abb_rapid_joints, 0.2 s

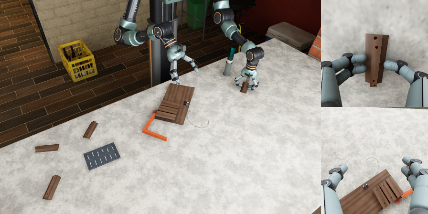R joints 1 28 124 27 -76 97, 544 -287 258, 70 12 -71, 18 -98 0, 112, tips 0 -65 145, 12 64 147, -12 64 146. L joints 31 -9 50 -8 -81 41, 566 153 -1, 0 0 -100, -82 -57 0, 31, tips 0 26 129, 12 -22 130, -12 -22 130. Torso joints 780. Base. Camera 1256 -883 964, -60 38 -70, 53 85 0
T_ROB_R: MoveAbsJ [0.5,27.8,124.5,27.1,-75.8,96.9], vmax, fine, tool0;
T_ROB_R: g_MoveTo 112.1;
T_ROB_R: Set_thumb [0.0,-65.3,145.0];
T_ROB_R: Set_index [11.5,64.0,146.7];
T_ROB_R: Set_middle [-11.5,63.9,146.5];
T_ROB_L: MoveAbsJ [30.8,-8.9,49.9,-7.9,-80.7,40.7], vmax, fine, tool0;
T_ROB_L: g_MoveTo 30.8;
T_ROB_L: Set_thumb [0.0,25.6,129.2];
T_ROB_L: Set_index [11.5,-22.2,130.2];
T_ROB_L: Set_middle [-11.5,-22.5,130.1];
Set_torso [780.5];
Set_base [0.0,0.0,0.0];

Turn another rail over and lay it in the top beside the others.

T_ROB_R: MoveAbsJ [0.4,27.9,124.4,28.5,-75.2,95.8], vmax, fine, tool0;
T_ROB_R: g_MoveTo 118.0;
T_ROB_R: Set_thumb [0.0,-68.3,145.0];
T_ROB_R: Set_index [11.5,67.0,146.7];
T_ROB_R: Set_middle [-11.5,66.9,146.5];
T_ROB_L: MoveAbsJ [30.7,-8.8,50.1,-7.8,-80.9,40.6], vmax, fine, tool0;
T_ROB_L: g_MoveTo 15.8;
T_ROB_L: Set_thumb [0.0,23.0,128.2];
T_ROB_L: Set_index [11.5,-19.4,129.9];
T_ROB_L: Set_middle [-11.5,-20.6,129.4];
Set_base [0.0,0.2,0.0];
